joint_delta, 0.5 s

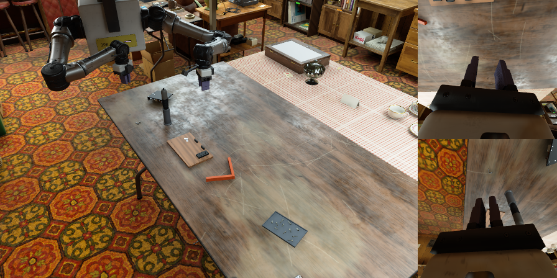R joints 76 14 -89 133 79 -98 77, 274 3 274, 1 0 -100, -66 75 0, 11. L joints 51 60 -46 109 75 -104 130, 480 367 283, 0 0 -100, -100 -1 0, 35. Torso joints 720. Base. Camera 1881 -35 1083, -75 23 -62, 30 95 -2

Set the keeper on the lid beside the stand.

R467505459485442519485500 B500500500
